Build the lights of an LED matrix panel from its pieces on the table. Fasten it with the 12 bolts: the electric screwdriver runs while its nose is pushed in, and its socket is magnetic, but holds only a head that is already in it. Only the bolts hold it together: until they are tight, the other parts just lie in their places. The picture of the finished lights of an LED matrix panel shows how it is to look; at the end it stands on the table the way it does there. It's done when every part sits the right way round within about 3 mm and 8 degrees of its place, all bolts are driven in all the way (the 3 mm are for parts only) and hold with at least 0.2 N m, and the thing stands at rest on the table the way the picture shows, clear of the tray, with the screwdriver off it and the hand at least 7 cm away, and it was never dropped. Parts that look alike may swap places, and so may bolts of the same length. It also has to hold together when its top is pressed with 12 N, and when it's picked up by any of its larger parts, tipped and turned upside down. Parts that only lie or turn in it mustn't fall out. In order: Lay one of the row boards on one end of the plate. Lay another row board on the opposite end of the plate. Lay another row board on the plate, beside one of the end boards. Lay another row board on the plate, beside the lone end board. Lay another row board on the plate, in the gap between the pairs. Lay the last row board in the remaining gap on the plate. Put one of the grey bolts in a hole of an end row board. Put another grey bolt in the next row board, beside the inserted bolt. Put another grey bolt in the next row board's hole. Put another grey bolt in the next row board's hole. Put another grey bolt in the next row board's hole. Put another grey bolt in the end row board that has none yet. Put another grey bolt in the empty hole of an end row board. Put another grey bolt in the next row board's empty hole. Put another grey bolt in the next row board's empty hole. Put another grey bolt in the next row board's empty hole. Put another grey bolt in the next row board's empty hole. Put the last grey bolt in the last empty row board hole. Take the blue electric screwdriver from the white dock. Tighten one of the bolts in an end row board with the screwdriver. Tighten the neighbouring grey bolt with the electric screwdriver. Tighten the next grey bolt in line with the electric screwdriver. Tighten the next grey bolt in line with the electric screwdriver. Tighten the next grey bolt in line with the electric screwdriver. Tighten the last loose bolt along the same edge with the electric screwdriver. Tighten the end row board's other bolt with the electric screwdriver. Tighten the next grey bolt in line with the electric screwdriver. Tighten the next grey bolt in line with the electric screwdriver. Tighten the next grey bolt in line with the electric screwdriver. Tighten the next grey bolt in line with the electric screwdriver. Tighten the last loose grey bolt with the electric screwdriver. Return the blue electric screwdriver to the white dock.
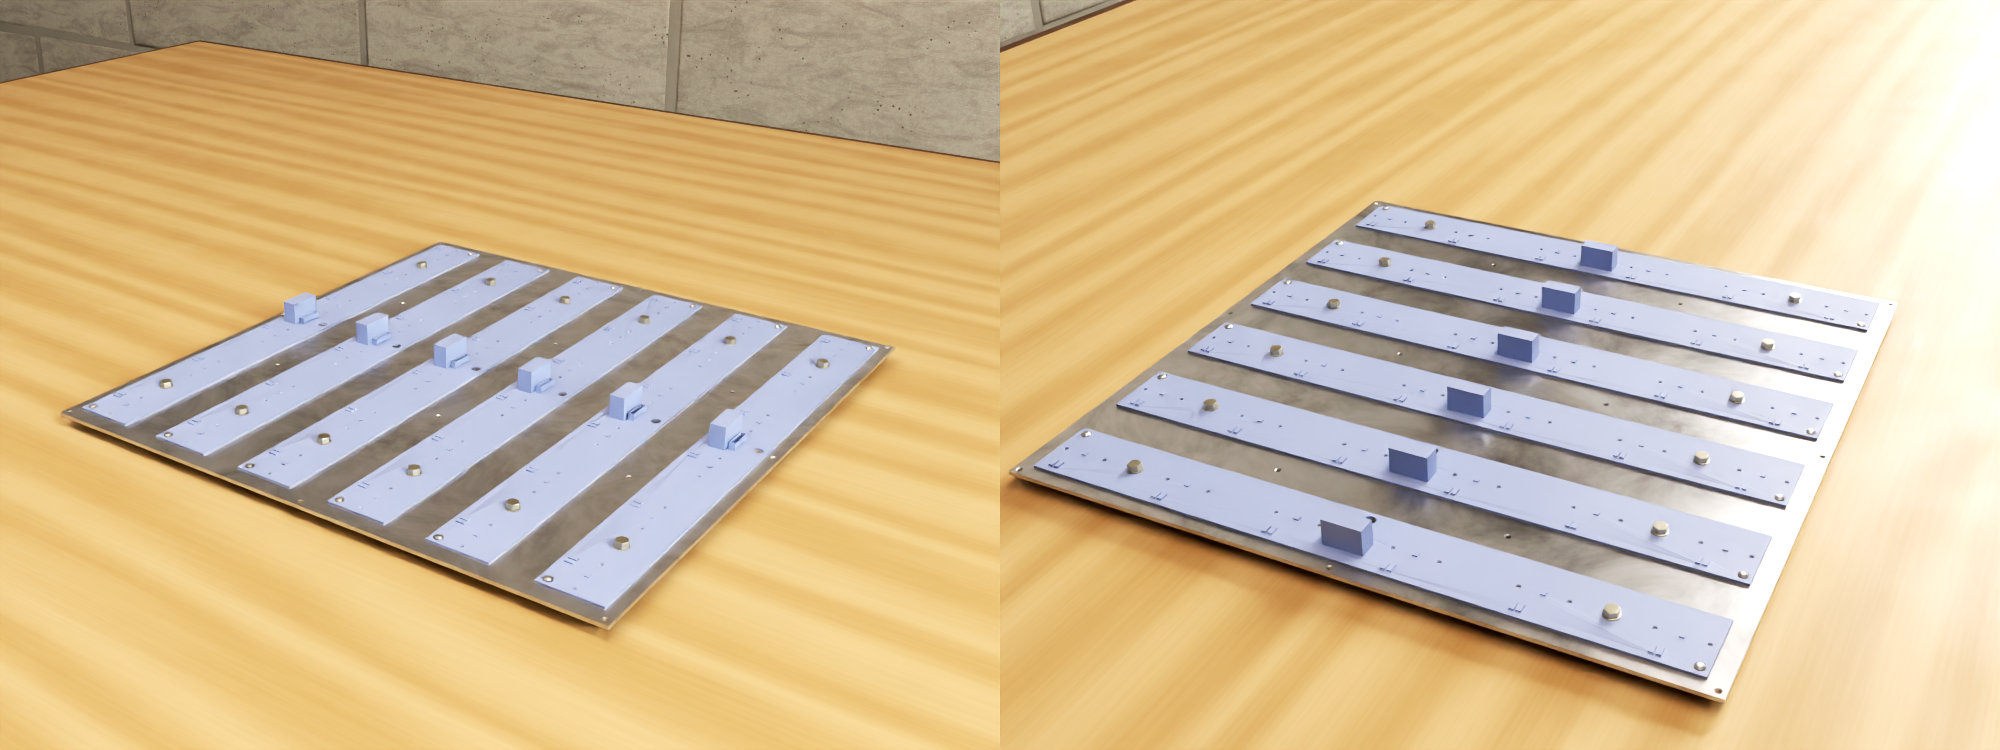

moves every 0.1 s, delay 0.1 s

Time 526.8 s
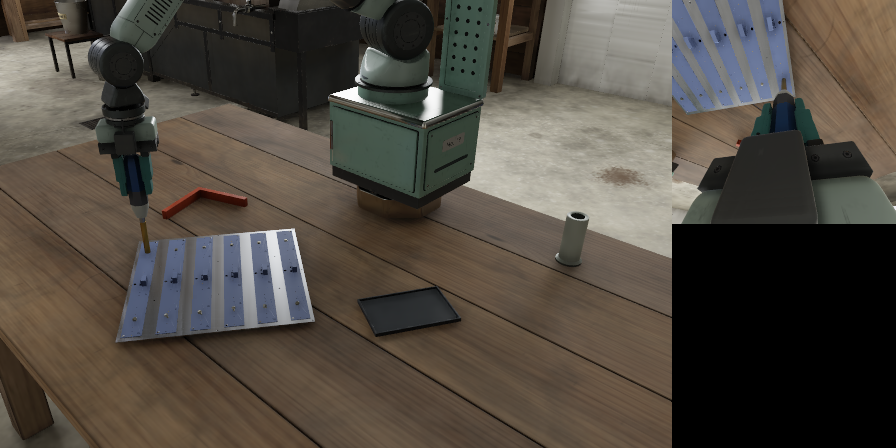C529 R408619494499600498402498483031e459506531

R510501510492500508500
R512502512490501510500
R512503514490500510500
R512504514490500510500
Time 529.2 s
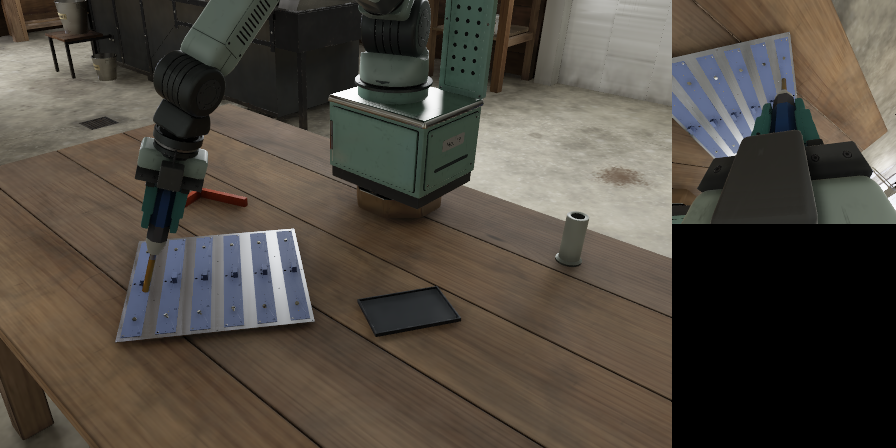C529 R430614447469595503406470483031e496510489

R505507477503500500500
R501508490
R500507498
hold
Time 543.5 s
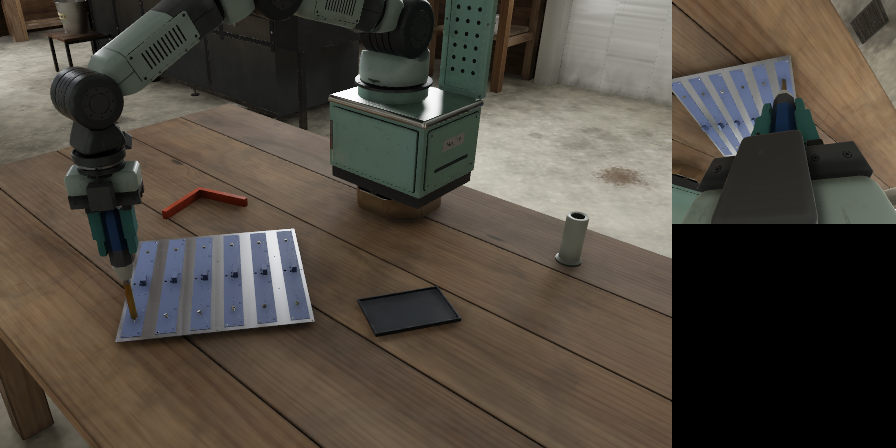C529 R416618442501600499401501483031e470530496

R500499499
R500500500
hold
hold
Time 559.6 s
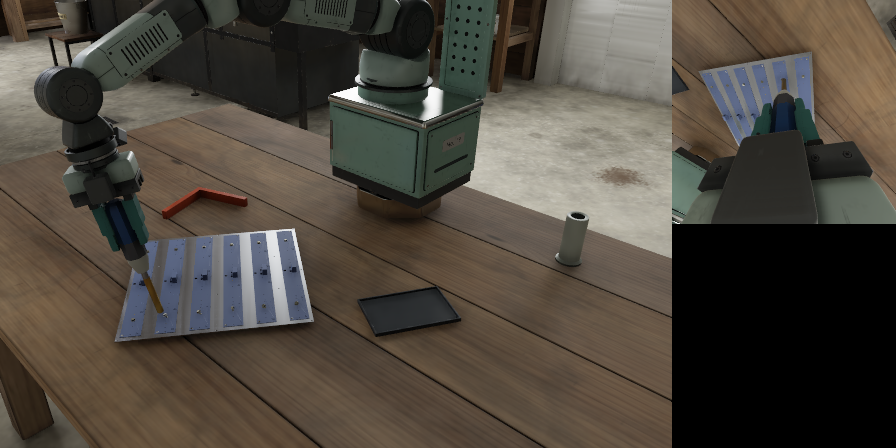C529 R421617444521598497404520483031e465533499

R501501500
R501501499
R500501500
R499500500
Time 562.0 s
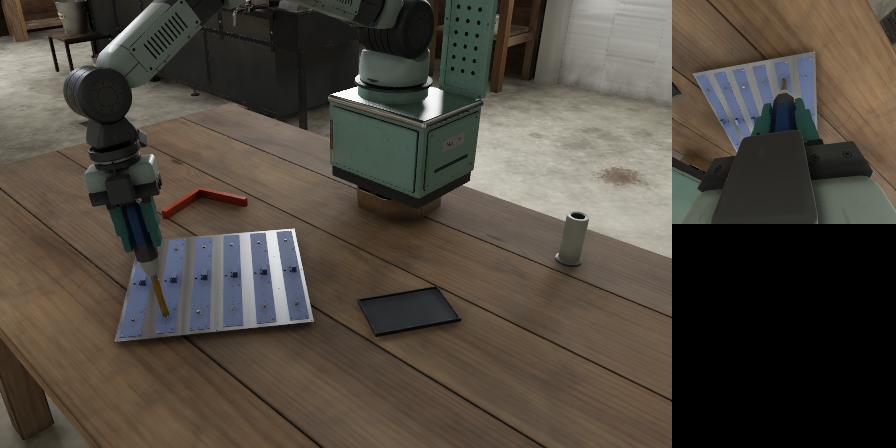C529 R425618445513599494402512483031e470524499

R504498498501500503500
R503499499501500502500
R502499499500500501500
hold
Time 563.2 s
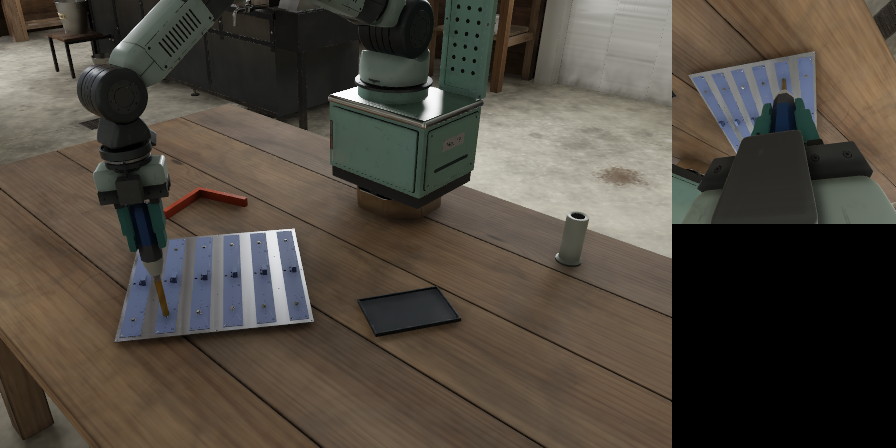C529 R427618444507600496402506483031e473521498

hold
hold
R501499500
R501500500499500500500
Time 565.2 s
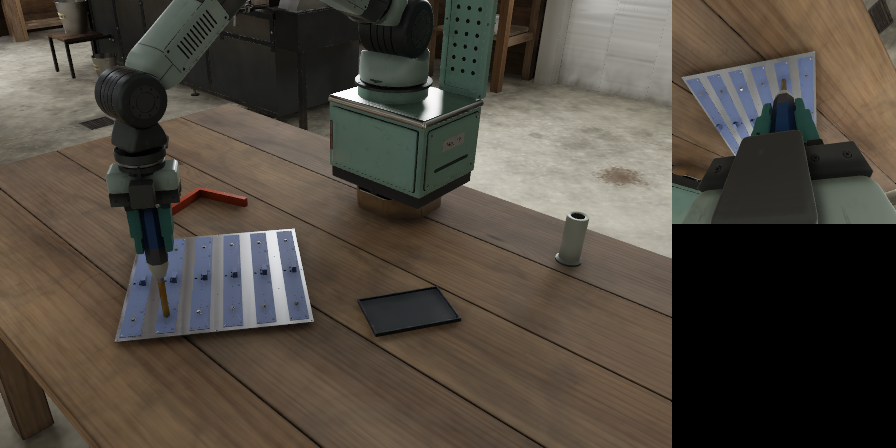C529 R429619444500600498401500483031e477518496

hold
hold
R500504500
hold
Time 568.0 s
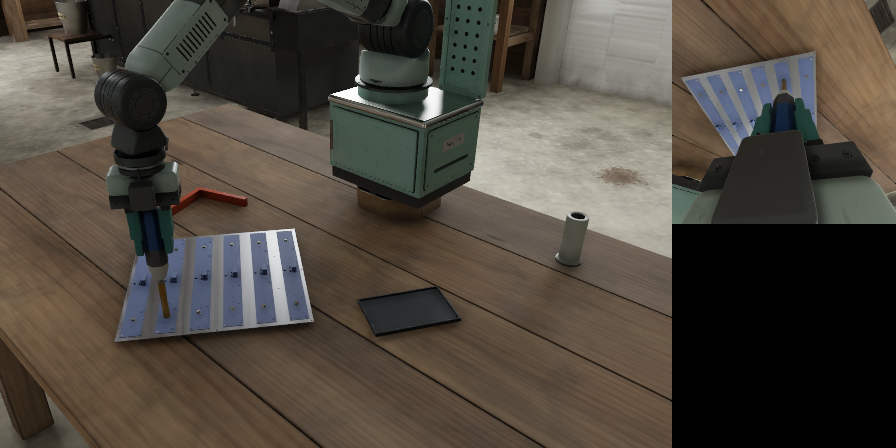C529 R429620444500600498401500483031e477519496

hold
hold
hold
hold
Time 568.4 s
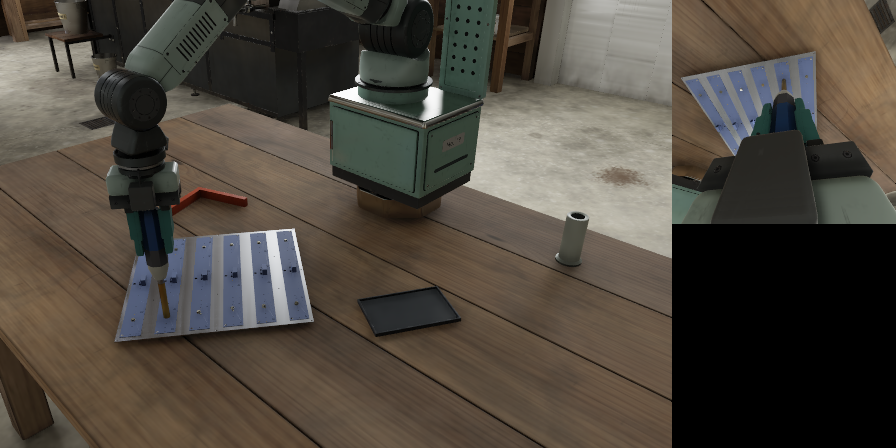C529 R429620444500600498401500483031e477519496

hold
hold
R499501501499500499500
R497498502498500497500
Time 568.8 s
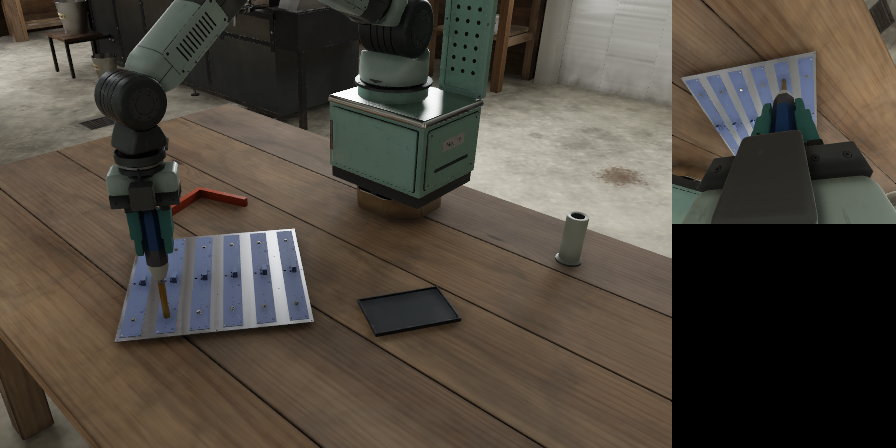C529 R429620444500600498401500483031e477519496

R493498505495500494500
R489500508493500491500
R486502509493500489500
R485502510492500488500
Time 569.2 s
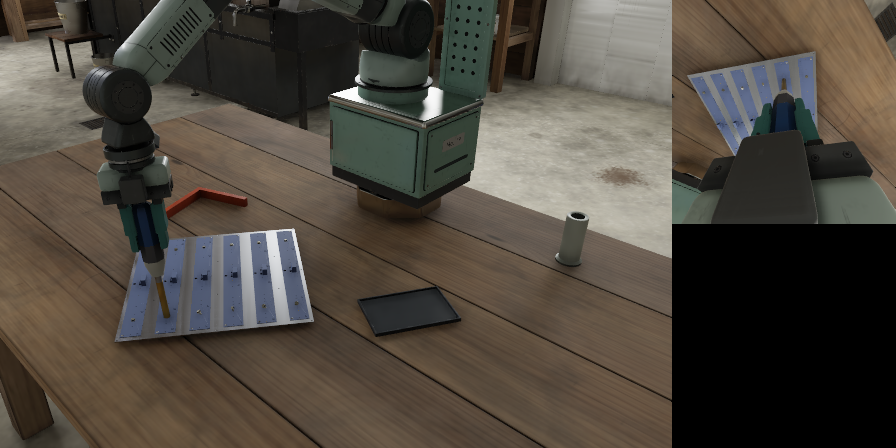C529 R426619446509599492402507483031e471519500

R485503510492501488500
R485503509492501488500
R486503509492500489500
R488504508493500491500
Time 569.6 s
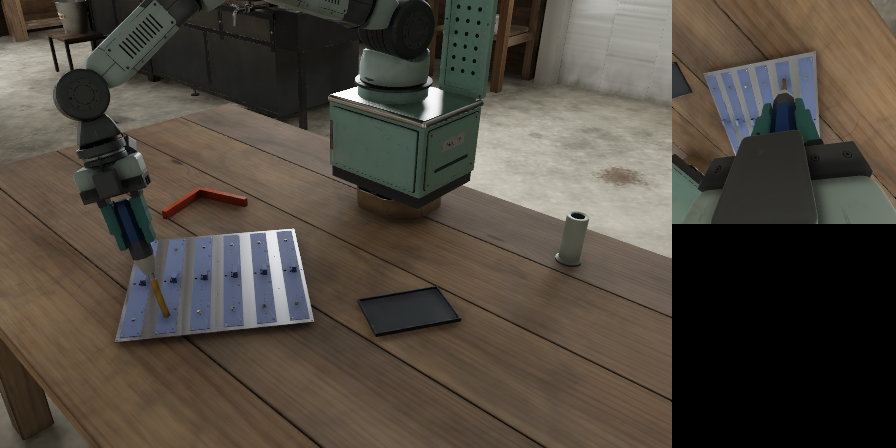C529 R420620450528594479405524481030e458528509

R493502505496500494500
R497499502498500497500
R499494501500500499500
R501491500502500501500
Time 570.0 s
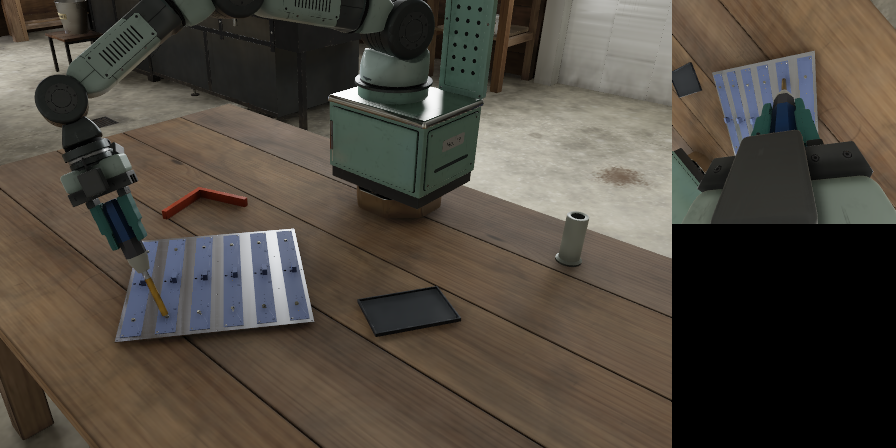C529 R417621452537589473408532479031e453534514

R508490495507499502500
R518492490511498503500
R522494487512498503500
R521496488512498502500
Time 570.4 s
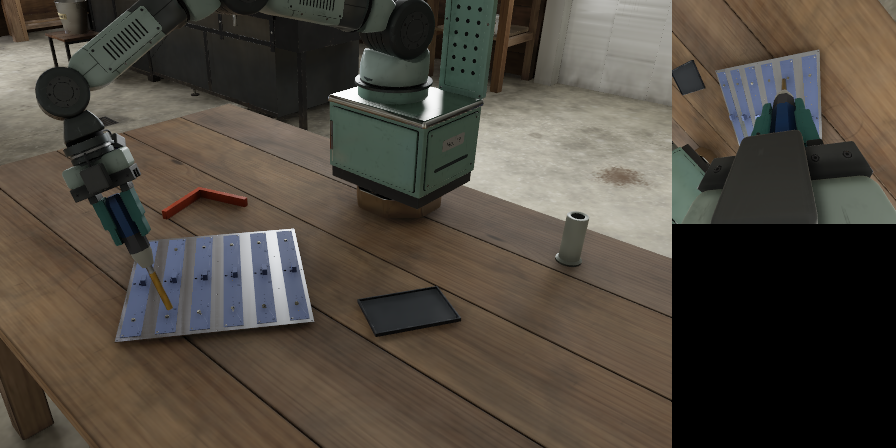C529 R422618450534593484407531481031e459531507

R514498491509498501500
R509500494505499501500
R504501498
hold
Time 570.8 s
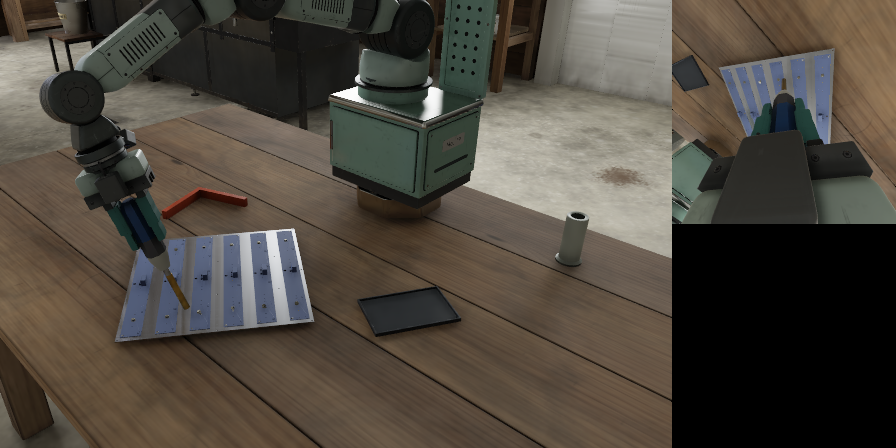C529 R427617446533594495407532482031e463533502

hold
hold
R500499500
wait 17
R501499500
R503499500
R506500501
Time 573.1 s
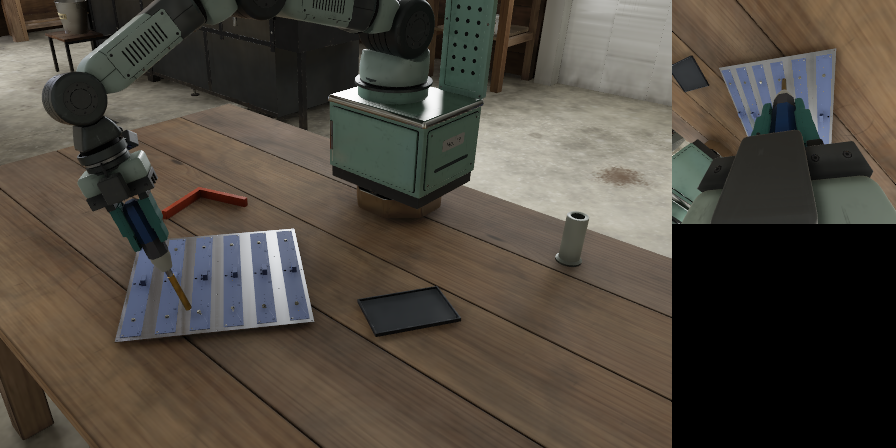C529 R428618446533594495407531483031e463532502

R507501502
R507501501
R505500500
R503501500
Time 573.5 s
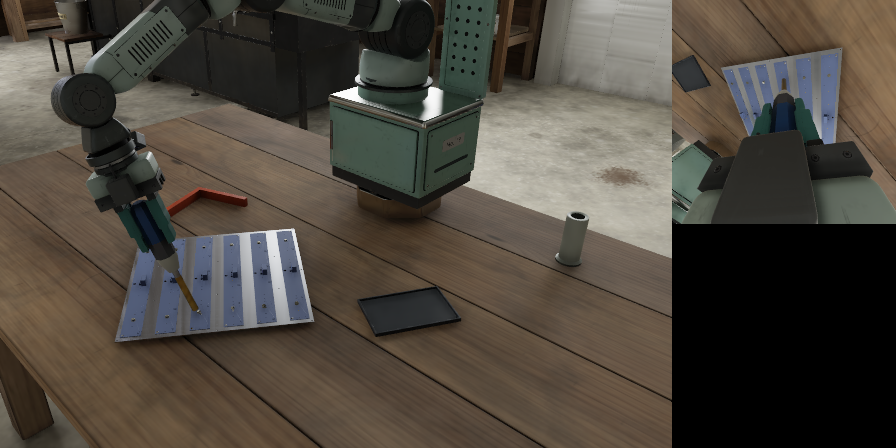C529 R431618447533594495407531483031e464529502

R501501500
R501502500
hold
R500500501
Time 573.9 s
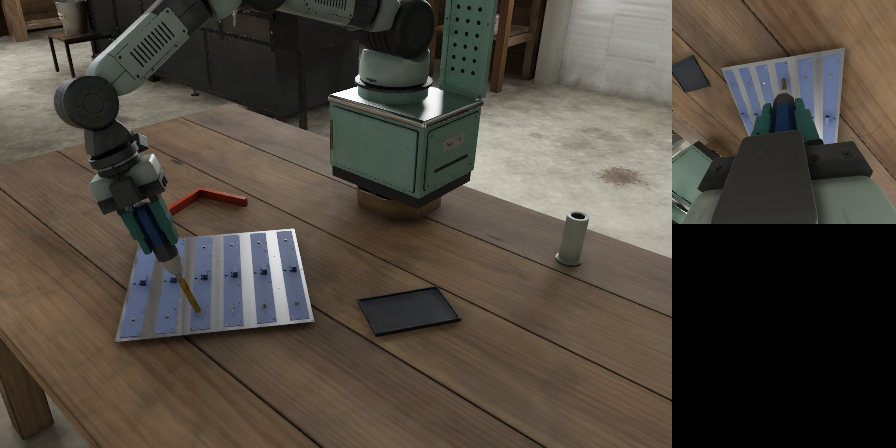C529 R431619447533594495407531483031e464529502

R499501501
hold
hold
hold
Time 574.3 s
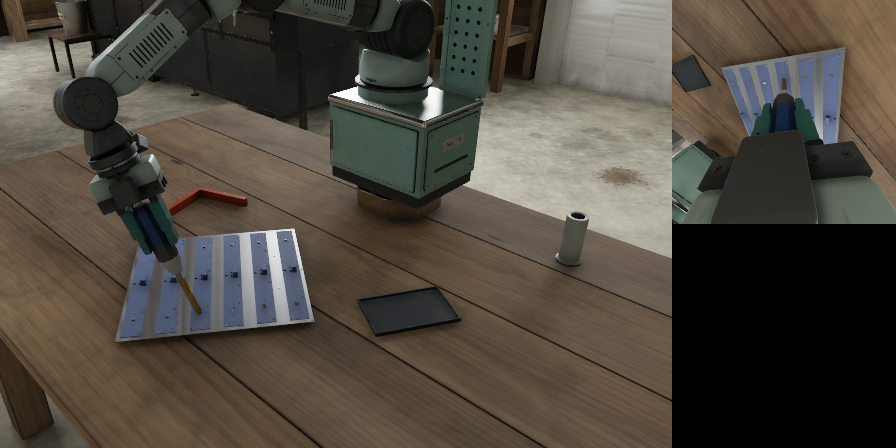C529 R431619447533594495407532483031e464530502

R502499499501500503500
R505498499501500505500
R506498500500500505500
R505498501500500505500
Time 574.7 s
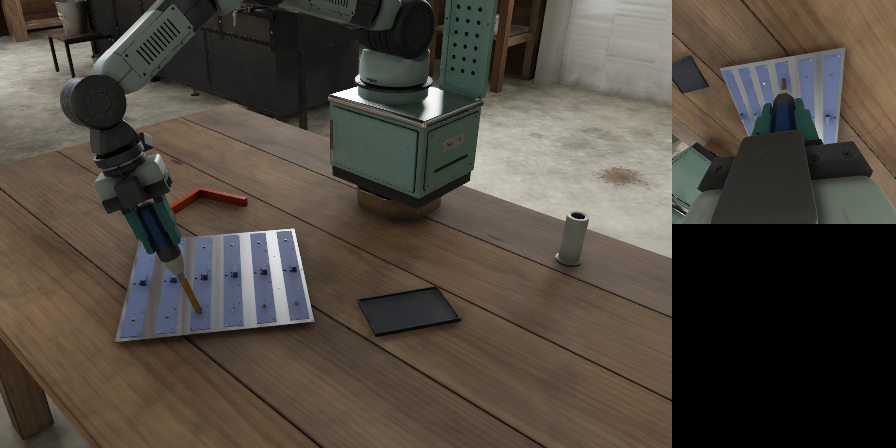C529 R433619446529595496406528483031e466527501

R505498500501500505500
R506498499501500505500e513489494
R505498500501500504500
R506498500501500505500
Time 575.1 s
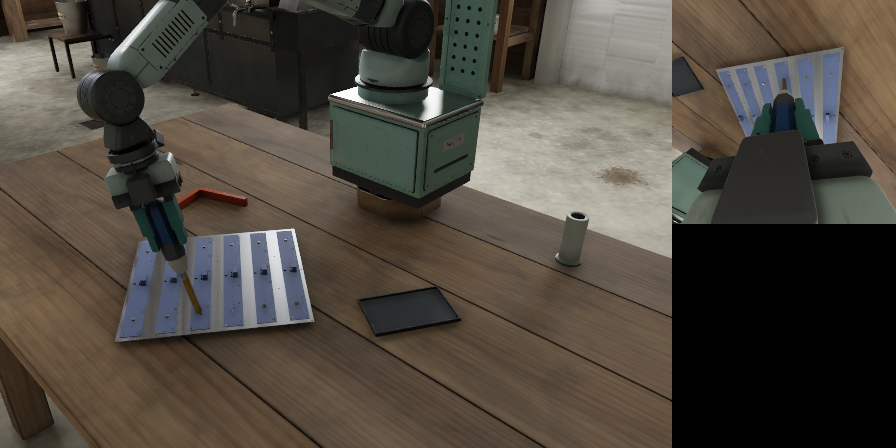C529 R435618446522597496404521483031e470521500

R506499500501500505500
R506499500500499505500
R506499500500500504500
R506499499501500504500
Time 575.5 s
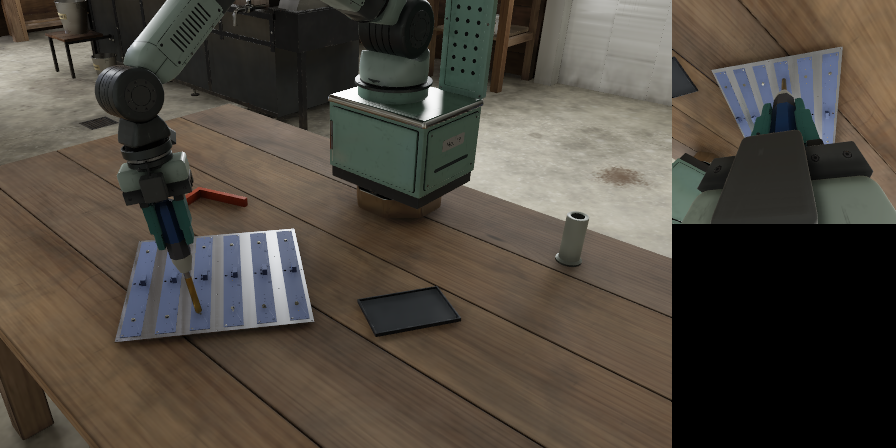C529 R437618446514599496402513483031e476515499

R506499499501500504500
R505499500500500503500
R504499500500500502500
R503499500500500502500
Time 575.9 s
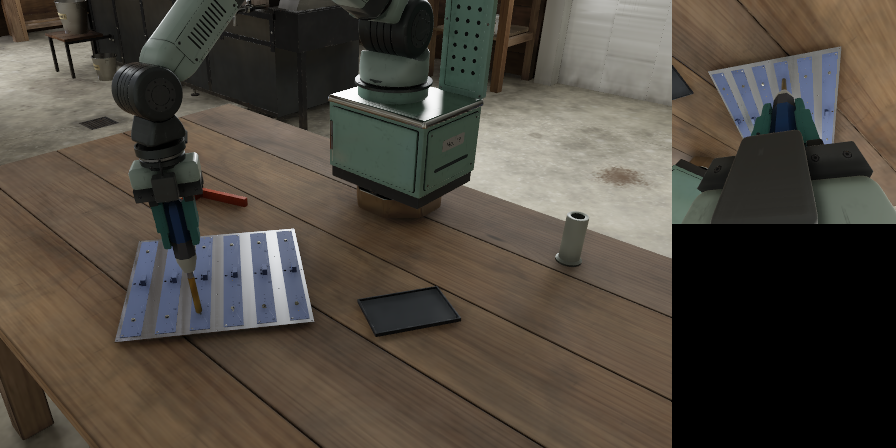C529 R439618446509600497402508483031e479513498

hold
hold
hold
hold
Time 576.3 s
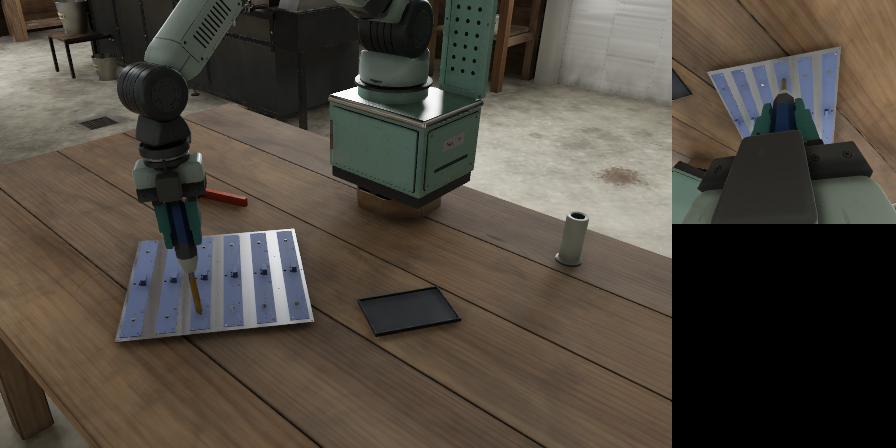C529 R440618446507600497402506483031e480512498

hold
hold
hold
hold
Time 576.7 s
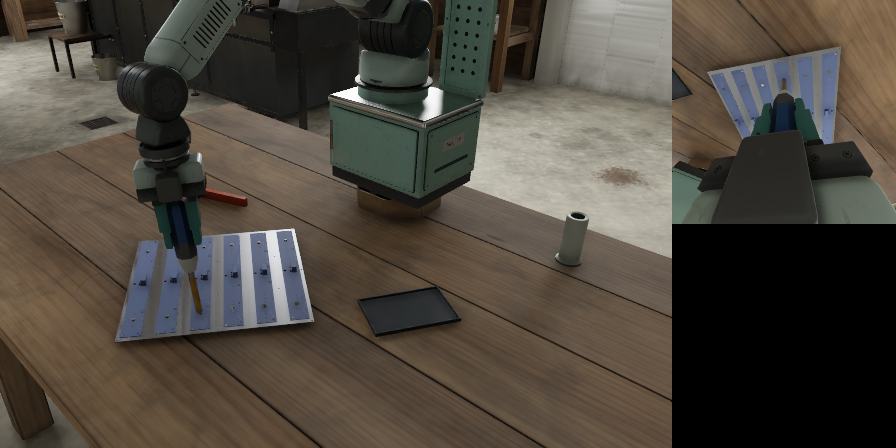C529 R440618446507600497402506483031e480512498

hold
hold
hold
hold
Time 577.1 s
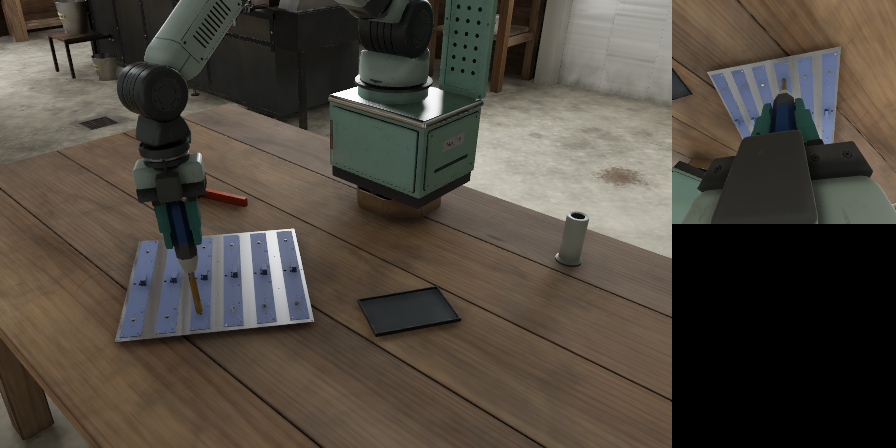C529 R440618446507600497402506483031e480512498

hold
hold
hold
hold
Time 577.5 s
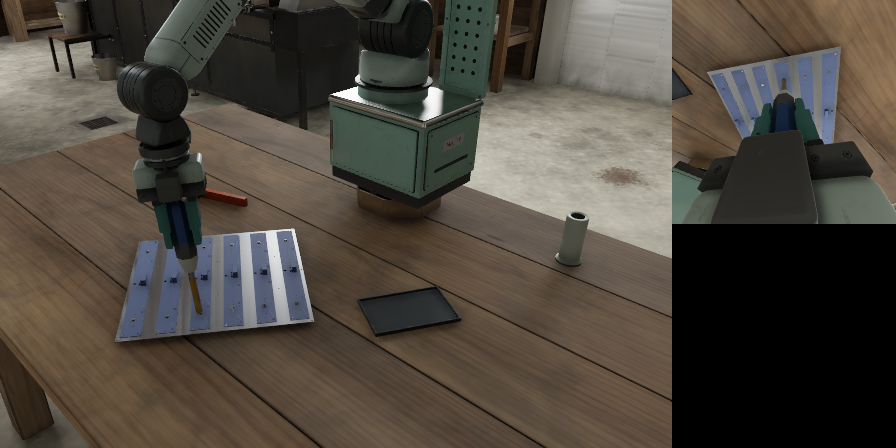C529 R440618446507600497402506483031e480512498

hold
R501500500
R502501500501500501500
R502502500
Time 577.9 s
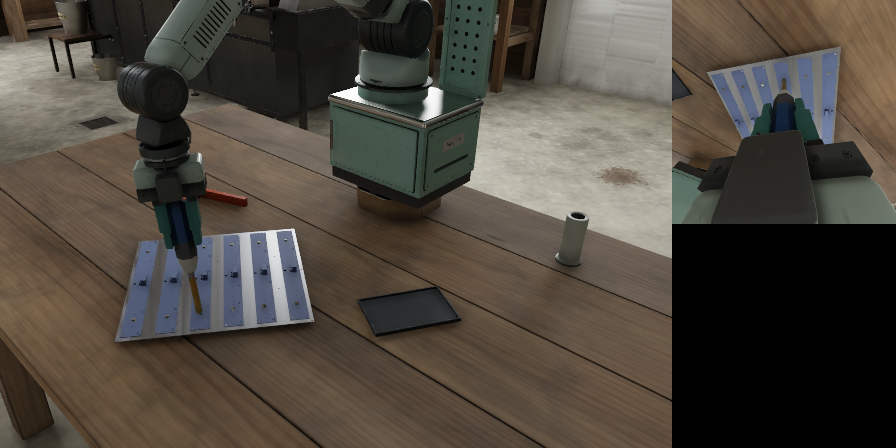C529 R440618446506600497402506483031e480512498

R502503501500500501500
R502504501500500501500
R503504500501500501500
R503505500501500501500
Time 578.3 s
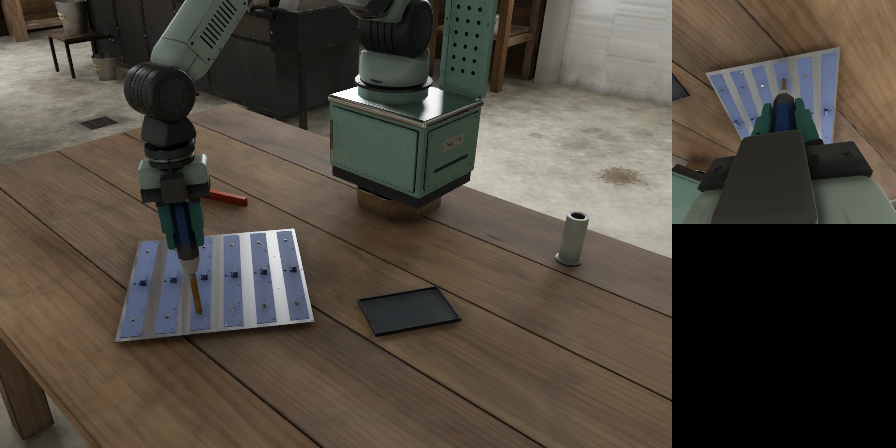C529 R441618446504600497401503483031e482511497

R503505501500500501500
R503505501500500501500
hold
R501504501501500502500
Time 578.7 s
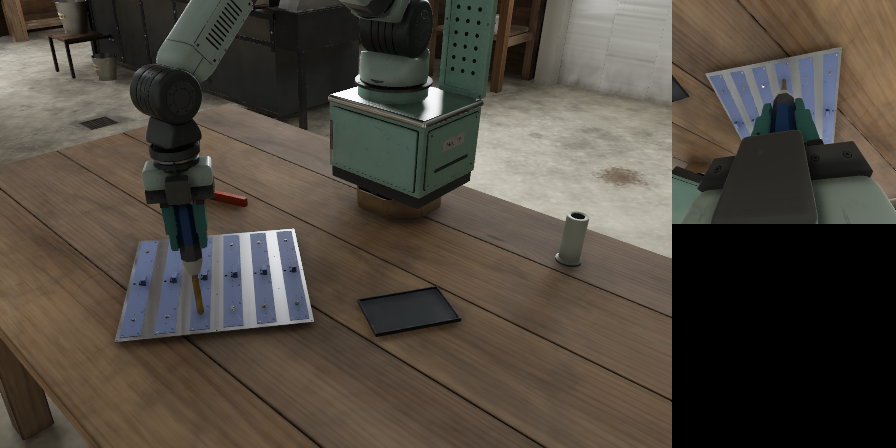C529 R442619446502600497401502483031e483511497

R501504501
hold
R500504501
R500505501
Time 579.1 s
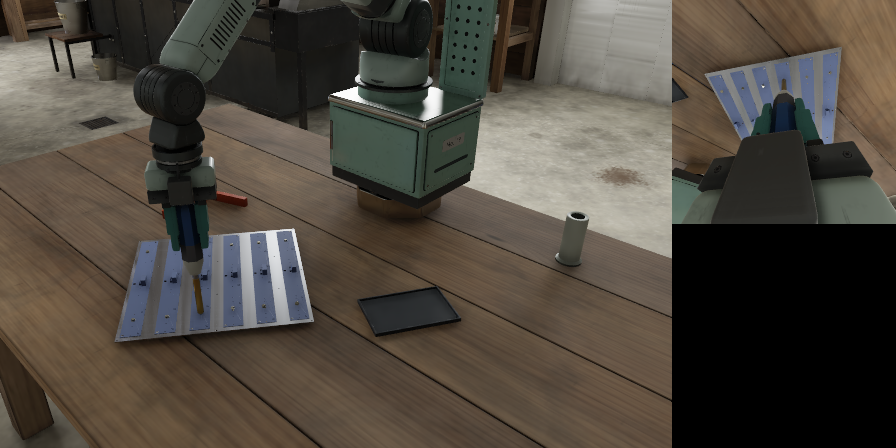C529 R442619446501600497401501483031e484510496

hold
hold
hold
R500504501500500500500
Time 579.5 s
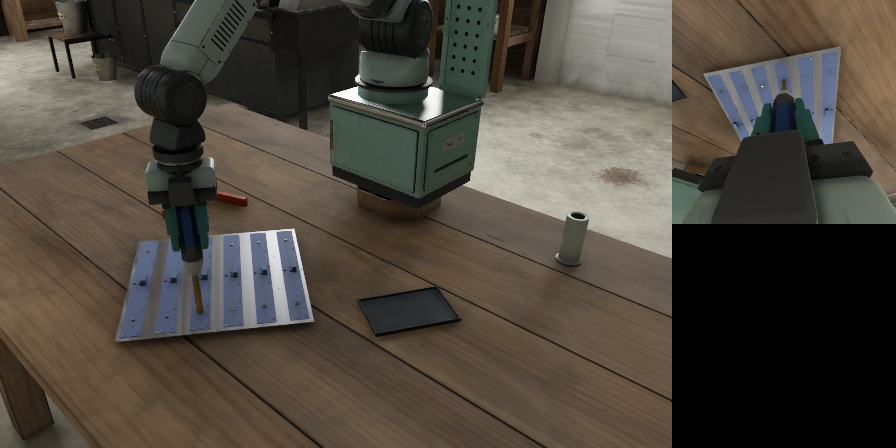C529 R442619446501600498401500483031e484511496

hold
hold
R500504501
R500505501
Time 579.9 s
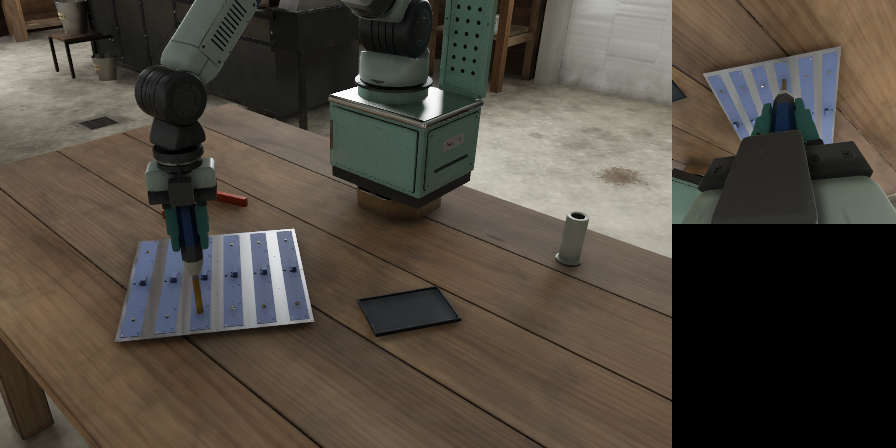C529 R442619446500600498401500483031e484510496

hold
hold
hold
hold
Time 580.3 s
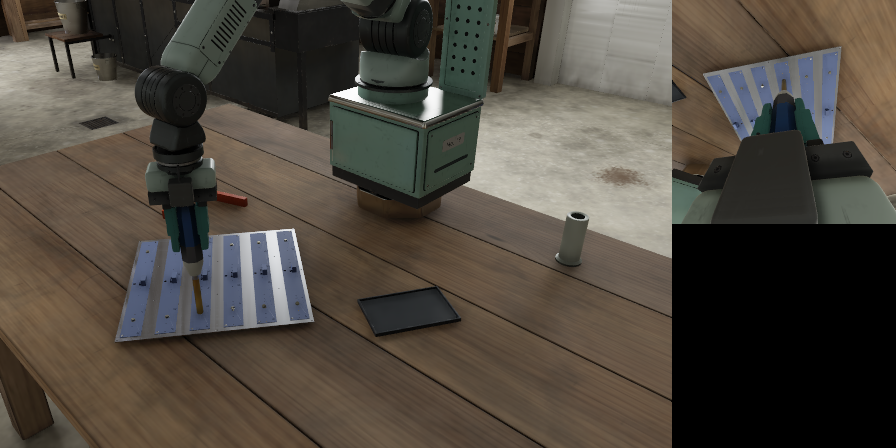C529 R442619446500600498401500483031e484511496

R500505501
hold
hold
hold
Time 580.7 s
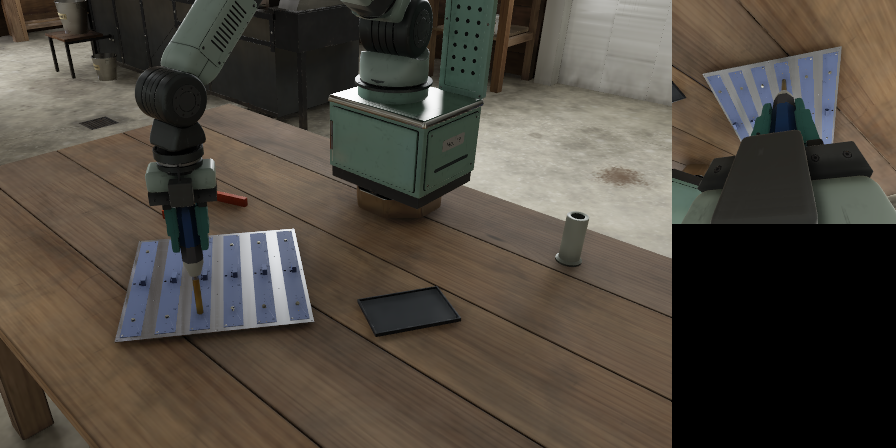C529 R442619446500600498401500483031e484511496

hold
hold
hold
hold
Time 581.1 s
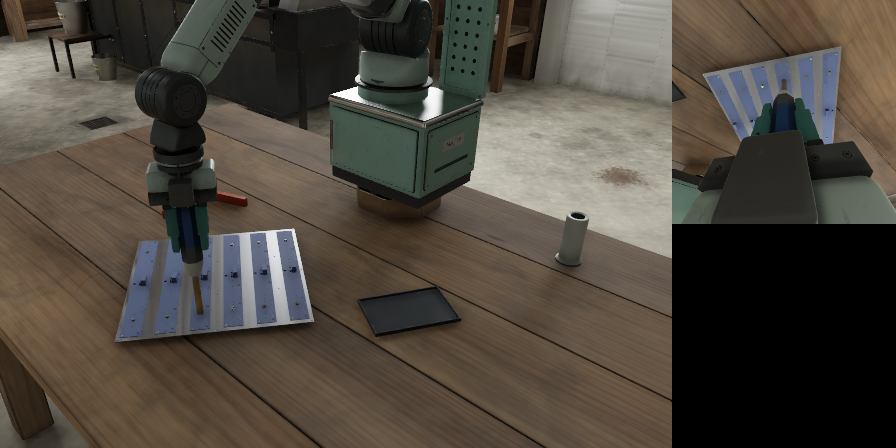C529 R442619446500600498401500483031e484511496

hold
hold
hold
hold
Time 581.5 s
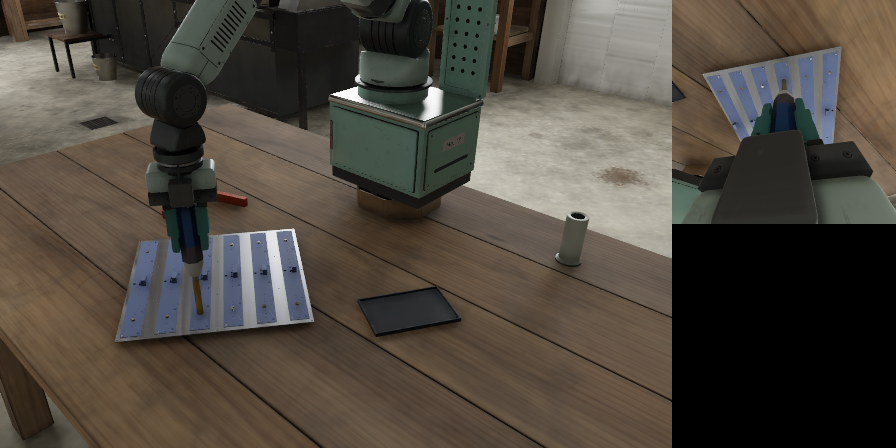C529 R442620446500600498401500483031e484511496

hold
hold
hold
hold
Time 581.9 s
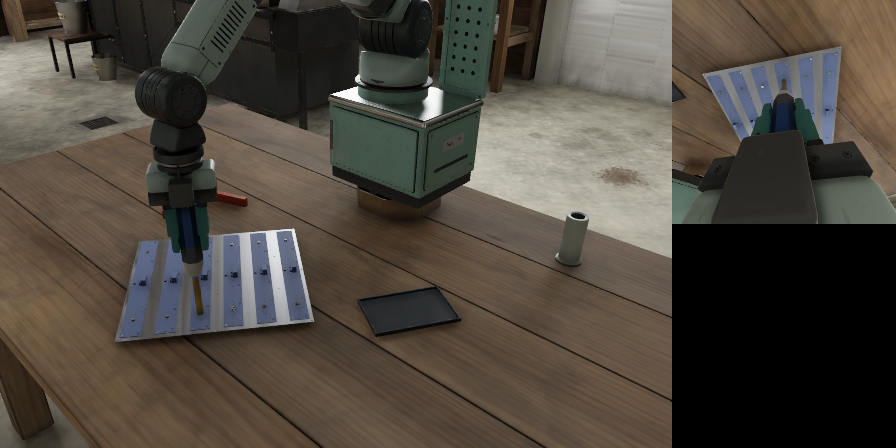C529 R442620446500600498401500483031e484511496

hold
hold
hold
hold
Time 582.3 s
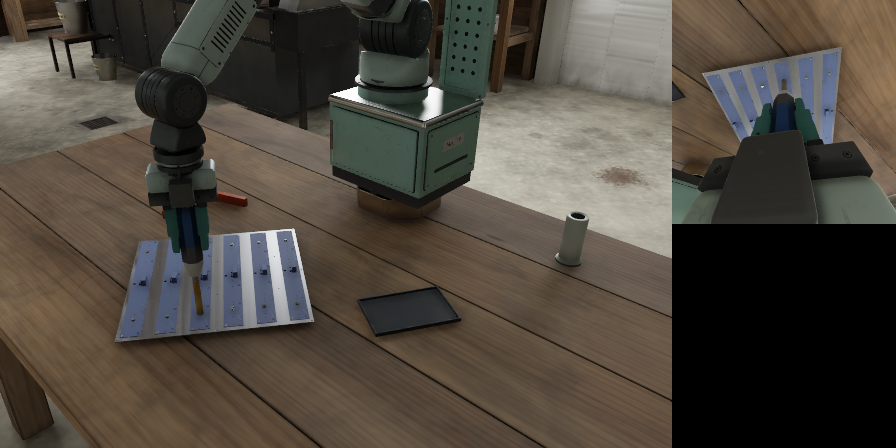C529 R442620446500600498402500483031e484511496

hold
hold
hold
hold
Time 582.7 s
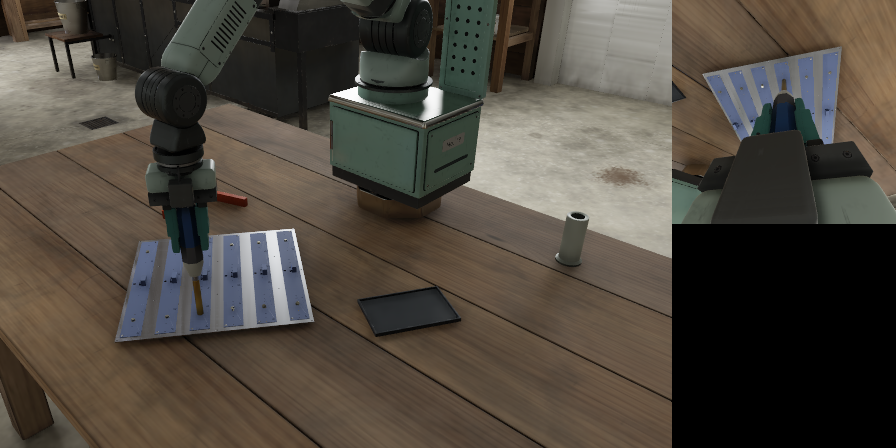C529 R442620446500600498401500483031e484511496

hold
hold
hold
hold
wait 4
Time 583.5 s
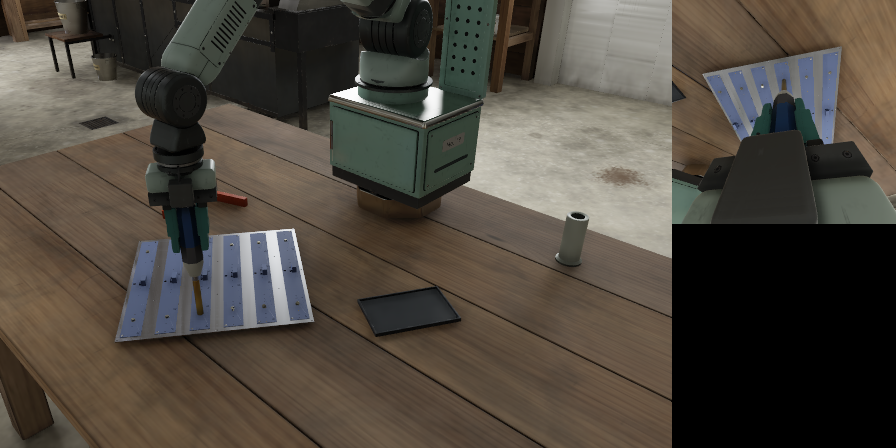C529 R442620446500600498401500483031e484511496

hold
hold
hold
hold
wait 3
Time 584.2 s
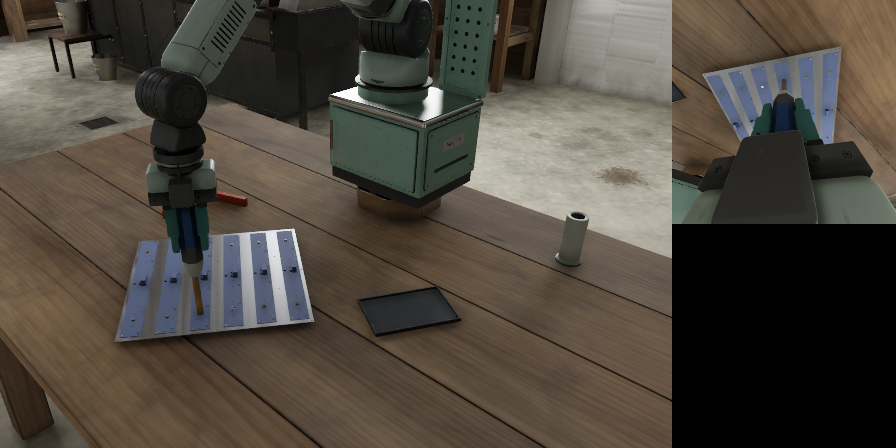C529 R442620446500600498401500483031e484511496

hold
hold
hold
hold
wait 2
